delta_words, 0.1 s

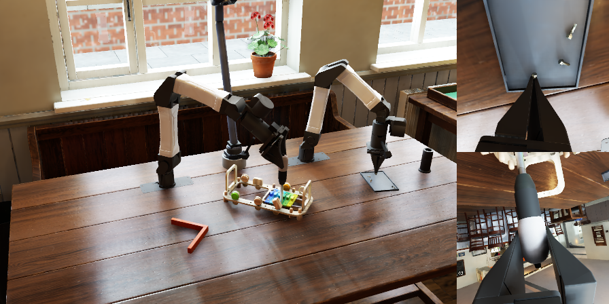R 174 768 1479, 75 57 -33, 41 0 91, 34. L 576 937 1733, 0 100 -1, -99 0 14, 2. Camera 952, 0 44 90, 100 1 0

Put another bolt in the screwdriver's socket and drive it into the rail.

R right 0 tipaway 0 close 10 L close 2
